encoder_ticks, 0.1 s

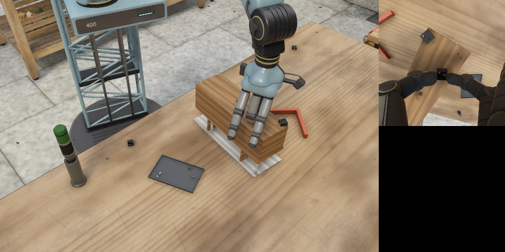R joints -43 48 -33 85 29 55 52, 776 278 952, 3 0 -100, 63 -78 2, 16, tips 0 -21 158, 30 119 162, 0 18 160, -30 115 164. Torso joints 504. Base. Camera 1377 -184 1638, -65 28 -71, 39 92 0
1562,2589,1667,3017,2380,2670,2645,16,0,-21,158,30,119,162,0,18,160,-30,115,164,504,0,0,2048

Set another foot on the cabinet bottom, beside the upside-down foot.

1565,2609,1648,2989,2403,2686,2733,13,0,-20,157,30,119,162,0,17,159,-30,116,164,504,0,0,2048
